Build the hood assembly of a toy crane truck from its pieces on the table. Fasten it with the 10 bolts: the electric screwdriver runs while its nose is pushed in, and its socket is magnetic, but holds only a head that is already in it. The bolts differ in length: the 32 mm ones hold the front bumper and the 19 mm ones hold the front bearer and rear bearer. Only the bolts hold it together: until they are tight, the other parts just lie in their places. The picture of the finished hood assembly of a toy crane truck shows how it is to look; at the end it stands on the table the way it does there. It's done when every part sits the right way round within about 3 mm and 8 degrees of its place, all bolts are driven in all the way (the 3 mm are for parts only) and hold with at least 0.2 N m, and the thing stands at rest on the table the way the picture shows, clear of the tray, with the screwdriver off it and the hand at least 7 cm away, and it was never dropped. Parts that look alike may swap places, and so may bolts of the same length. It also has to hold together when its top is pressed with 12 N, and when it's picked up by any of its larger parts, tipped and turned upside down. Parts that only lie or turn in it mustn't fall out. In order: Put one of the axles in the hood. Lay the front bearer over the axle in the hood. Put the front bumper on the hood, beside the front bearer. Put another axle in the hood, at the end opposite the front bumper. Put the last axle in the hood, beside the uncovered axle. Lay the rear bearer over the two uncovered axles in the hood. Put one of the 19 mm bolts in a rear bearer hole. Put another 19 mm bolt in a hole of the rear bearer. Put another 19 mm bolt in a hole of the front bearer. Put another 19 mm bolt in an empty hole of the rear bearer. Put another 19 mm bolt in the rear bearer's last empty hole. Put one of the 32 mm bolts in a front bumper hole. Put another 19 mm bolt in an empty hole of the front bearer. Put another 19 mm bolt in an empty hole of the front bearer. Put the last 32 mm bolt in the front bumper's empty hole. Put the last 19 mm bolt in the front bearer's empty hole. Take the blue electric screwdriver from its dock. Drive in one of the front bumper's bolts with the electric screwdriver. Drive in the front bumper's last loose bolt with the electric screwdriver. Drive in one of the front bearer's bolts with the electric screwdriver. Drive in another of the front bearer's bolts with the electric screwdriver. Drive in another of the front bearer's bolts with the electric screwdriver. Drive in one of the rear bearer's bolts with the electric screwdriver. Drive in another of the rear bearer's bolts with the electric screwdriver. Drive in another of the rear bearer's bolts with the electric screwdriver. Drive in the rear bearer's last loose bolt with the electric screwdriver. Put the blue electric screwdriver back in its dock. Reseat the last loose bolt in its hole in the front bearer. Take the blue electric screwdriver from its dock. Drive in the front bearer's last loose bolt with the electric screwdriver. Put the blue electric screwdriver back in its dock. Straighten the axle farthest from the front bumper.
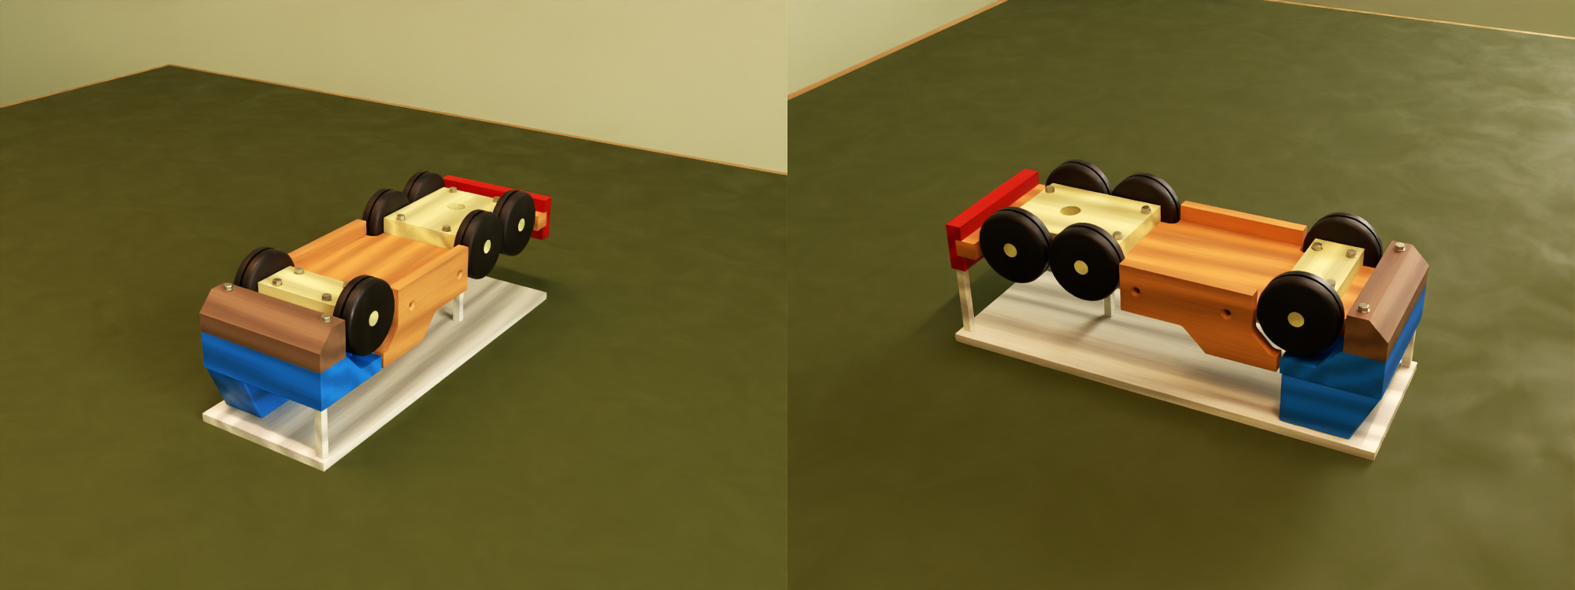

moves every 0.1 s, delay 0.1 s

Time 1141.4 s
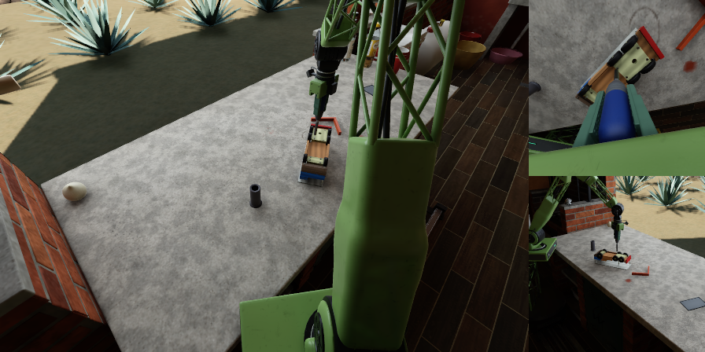C547 R548629453502600497569501572032e543489369 E492548

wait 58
R500500501
R500502503
R501504503
R501504501
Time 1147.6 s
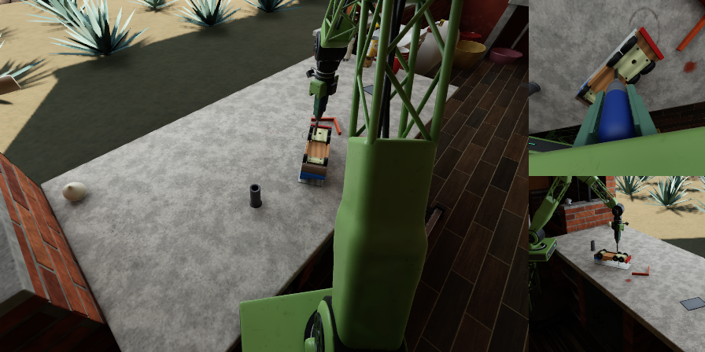C547 R548630454502600497569501572032e543490370 E492548

R500503500
R499502500
R500502500
hold
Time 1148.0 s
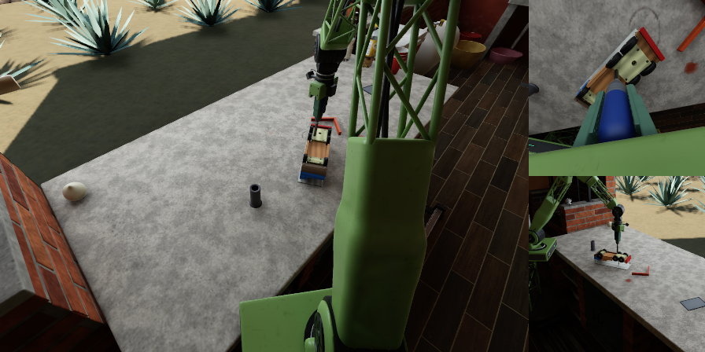C547 R548632454502600497569501572032e543490371 E492548

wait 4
R500500500
R500503500
R500505500
R500505500
